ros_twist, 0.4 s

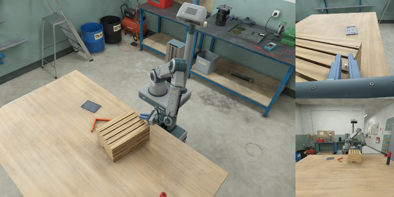R 407 128 193, 24 -92 -31, -97 -25 -2, 13. Base. Camera 1187 840 1351, -56 -47 -68, -66 75 2

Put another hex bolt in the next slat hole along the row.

twist: {linear: {x: 0.045, y: -0.118, z: 0.018}, angular: {x: 0.54, y: -0.96, z: -0.45}}
gripper: {position: 0.013}
cmd_vel: {linear: {x: 0.000, y: 0.000}, angular: {z: 0.000}}
